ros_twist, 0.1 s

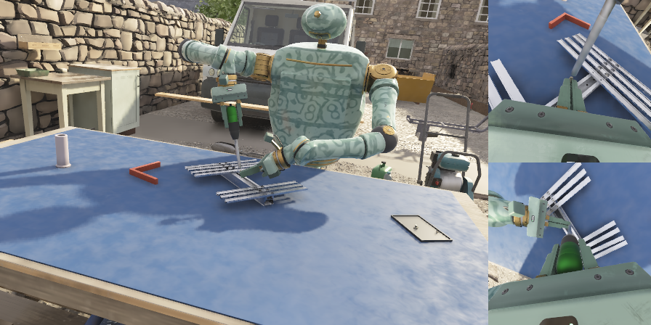R 516 -184 213, 12 29 -95, 50 -84 -20, 34. L 535 -124 57, 6 -85 -52, -100 -7 0, 2. Base. Camera 1591 231 457, -90 -31 -31, -35 93 9

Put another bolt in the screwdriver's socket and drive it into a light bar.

right_twist: {linear: {x: 0.001, y: 0.002, z: -0.006}, angular: {x: 0.00, y: 0.00, z: 0.00}}
right_gripper: {position: 0.024}
left_twist: {linear: {x: 0.000, y: -0.002, z: 0.005}, angular: {x: 0.00, y: 0.00, z: 0.00}}
left_gripper: {position: 0.000}
cmd_vel: {linear: {x: 0.000, y: 0.000}, angular: {z: 0.00}}
